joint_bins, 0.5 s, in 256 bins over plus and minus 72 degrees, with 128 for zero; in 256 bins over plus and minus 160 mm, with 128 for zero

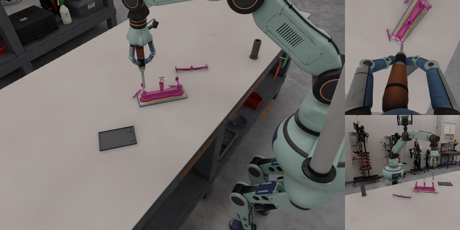R joints -17 40 57 -3 72 -132, 600 181 247, 3 0 -100, -86 51 -3, 22, tips 0 -25 145, 15 7 144, -14 6 144. Torso joints 253. Base. Camera -13 787 836, 42 -55 -73, -80 -60 -1

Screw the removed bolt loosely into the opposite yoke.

128 127 126 128 131 128 13 128 128 128 128 128 128 128 128 128 128 128 128 128
